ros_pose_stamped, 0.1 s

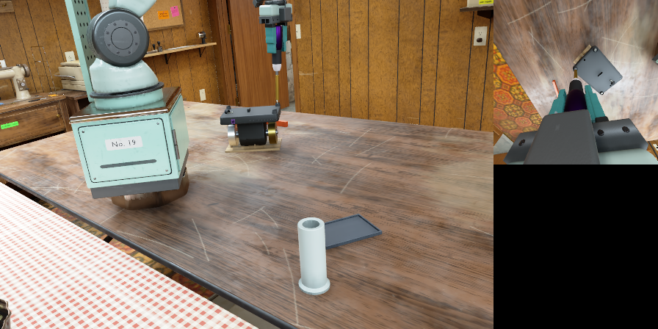R 377 312 291, -5 3 -100, -73 -68 2, 35. Camera 243 -975 408, 0 94 -35, 99 -4 -10
pose: {position: {x: 0.3766, y: 0.3118, z: 0.2909}, orientation: {x: -0.917, y: 0.398, z: 0.030, w: 0.004}}
gripper: {position: 0.0350}

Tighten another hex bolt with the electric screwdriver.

pose: {position: {x: 0.3754, y: 0.3125, z: 0.2879}, orientation: {x: -0.917, y: 0.398, z: 0.030, w: 0.004}}
gripper: {position: 0.0000}
